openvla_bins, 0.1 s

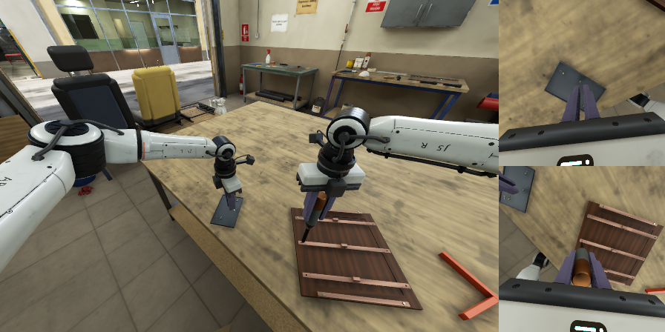R 177 134 460, 0 78 62, 100 -3 4, 30. L -70 150 644, 3 78 63, 47 54 -70, 9. Base. Camera 1331, 0 -78 -62

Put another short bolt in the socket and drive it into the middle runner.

128 128 128 128 128 128 1 128 131 130 128 128 128 19 128 128 128
